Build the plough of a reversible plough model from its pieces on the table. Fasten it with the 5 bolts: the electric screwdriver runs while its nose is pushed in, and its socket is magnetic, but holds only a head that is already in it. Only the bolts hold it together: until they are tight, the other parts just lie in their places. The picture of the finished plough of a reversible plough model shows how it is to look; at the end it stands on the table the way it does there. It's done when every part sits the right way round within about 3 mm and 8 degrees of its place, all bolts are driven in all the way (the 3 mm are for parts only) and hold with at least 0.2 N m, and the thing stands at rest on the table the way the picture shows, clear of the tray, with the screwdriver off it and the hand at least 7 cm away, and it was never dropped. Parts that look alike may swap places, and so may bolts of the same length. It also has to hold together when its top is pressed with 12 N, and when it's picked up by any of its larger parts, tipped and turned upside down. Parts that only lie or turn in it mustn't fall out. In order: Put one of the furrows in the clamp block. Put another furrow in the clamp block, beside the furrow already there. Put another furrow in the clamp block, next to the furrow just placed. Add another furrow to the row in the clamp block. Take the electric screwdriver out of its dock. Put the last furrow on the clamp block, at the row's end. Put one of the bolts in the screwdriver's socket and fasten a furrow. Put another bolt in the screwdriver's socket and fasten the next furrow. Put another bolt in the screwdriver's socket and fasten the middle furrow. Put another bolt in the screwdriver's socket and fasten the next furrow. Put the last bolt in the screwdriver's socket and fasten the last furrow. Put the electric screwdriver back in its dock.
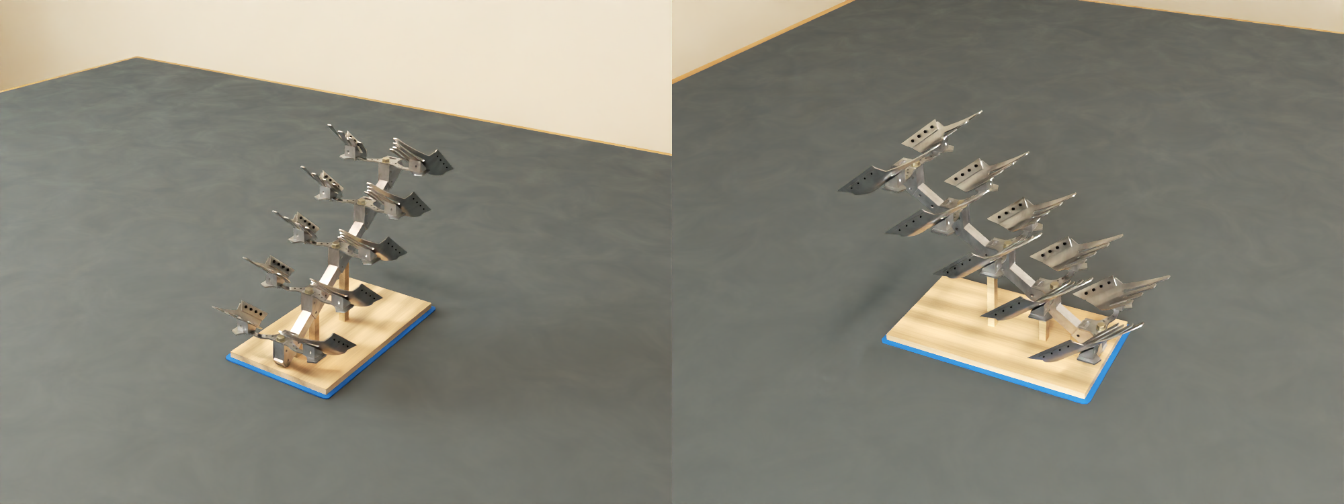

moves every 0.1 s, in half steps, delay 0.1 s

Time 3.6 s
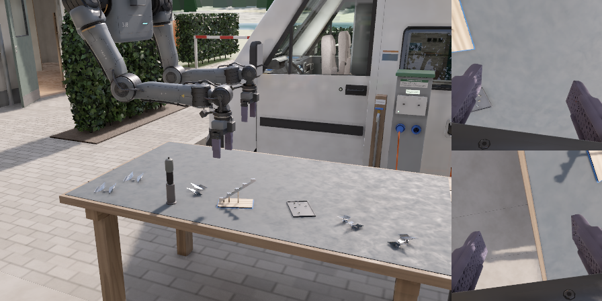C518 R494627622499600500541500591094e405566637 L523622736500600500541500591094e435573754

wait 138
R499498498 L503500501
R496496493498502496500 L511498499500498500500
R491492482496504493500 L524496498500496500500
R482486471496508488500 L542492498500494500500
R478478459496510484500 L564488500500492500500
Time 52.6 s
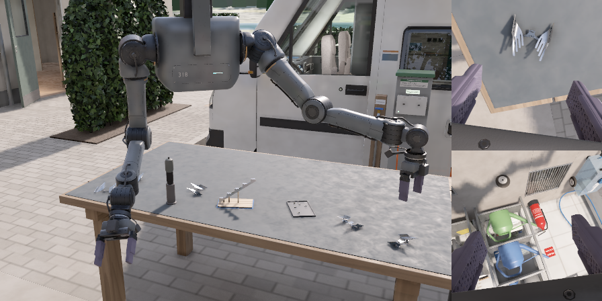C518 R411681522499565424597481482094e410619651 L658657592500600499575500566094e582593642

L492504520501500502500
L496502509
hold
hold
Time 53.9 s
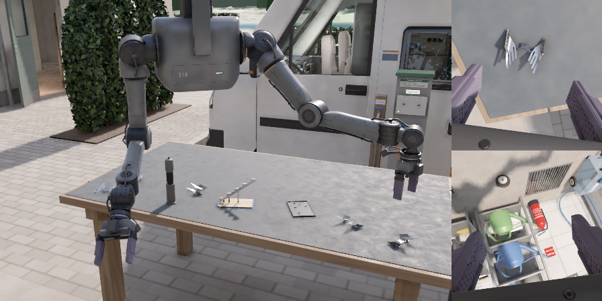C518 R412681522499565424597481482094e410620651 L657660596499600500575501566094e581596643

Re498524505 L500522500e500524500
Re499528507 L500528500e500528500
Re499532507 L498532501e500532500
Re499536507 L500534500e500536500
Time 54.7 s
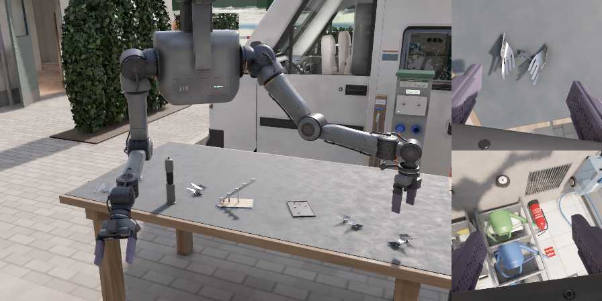C518 R412681522499565424597481482094e409635654 L657674596499600500575501566094e581611643

Re499544503 L500540500e501542502
Re498542501 L500540500e501542502
Re500540500 L500540500e500540500
Re500538500 L500538500e500538500
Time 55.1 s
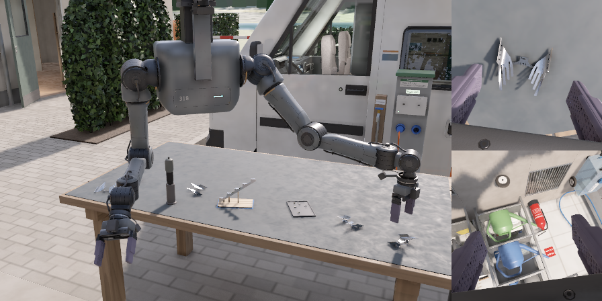C518 R412681522499565424597481482094e409644655 L657683596499600500575501566094e581620643

Re499536498 L500536500e500534500
Re499532498 L500532500e500532500
Re501528497 L500526500e500528500
R500502500e501524497 L500522500e500522500
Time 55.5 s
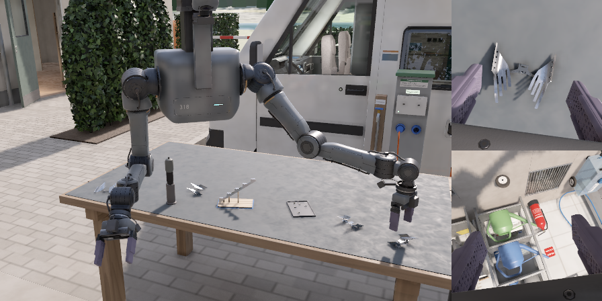C518 R411681522499565424597481482094e409651655 L657691596499600500575501566094e581628643

L500518500
Re499512498 L500514500e500512500
hold
hold
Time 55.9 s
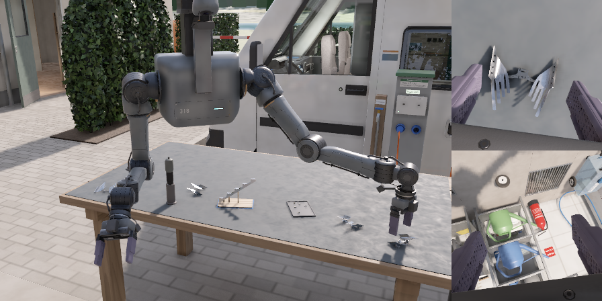C518 R412681522499565424597481482094e409654655 L657694596499600500575501566094e581630643

hold
hold
hold
hold
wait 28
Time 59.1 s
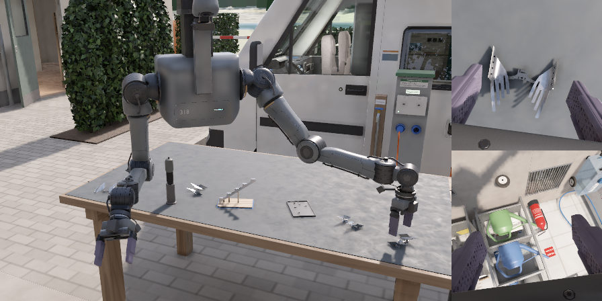C518 R412681522499565424597481482094e409654654 L657694596499600500575501566094e581630643

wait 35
L499502498
L499504498
L498510496
L500516496
L500520496500502500500
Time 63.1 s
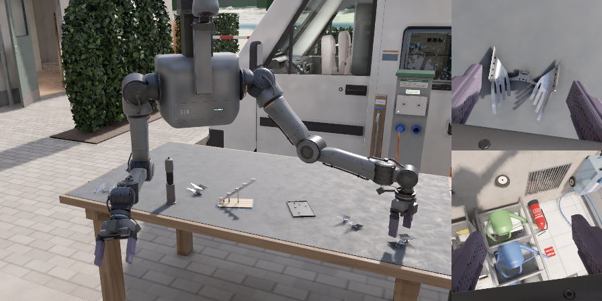C518 R411681522499565424597481482094e409654654 L657696596499600500575501566094e581630643

L501524497
L500526500
L501524502
L500518500
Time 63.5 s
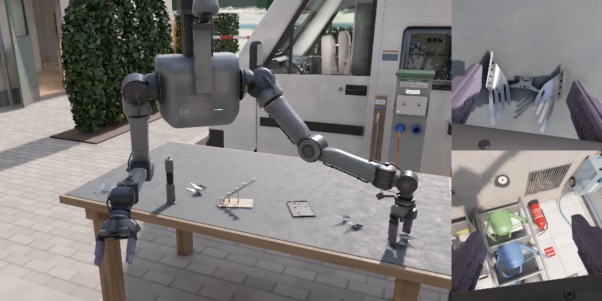C518 R411681522499565424597481482094e409654654 L657702595499600500576501565094e582628642

L498512501
L500506500
L500504500
hold
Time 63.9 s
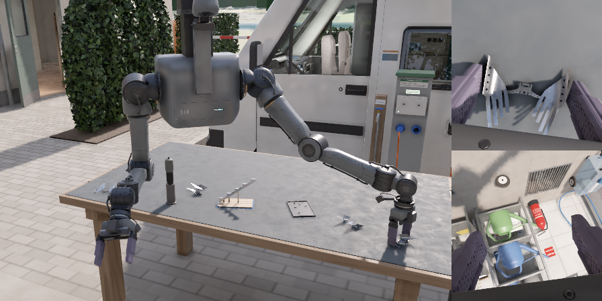C518 R411681522499565424597481482094e409654654 L657704595499600500576501565094e582628642

L499500498500500500460
L500500500500500500460
L500500500500500500460
hold
L500500500500500500460
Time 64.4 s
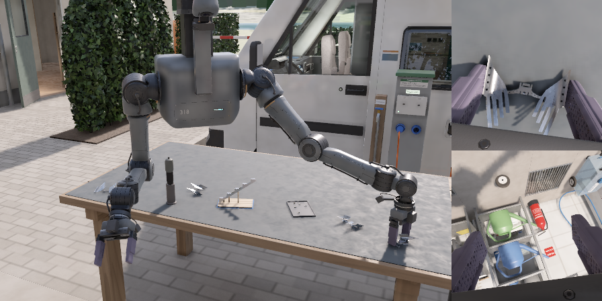C518 R411681522499565424597481482094e409654654 L657704595499600500576501565084e582628642

L500500500500500500490
L500500500500500500490
L500498500500500500490
hold
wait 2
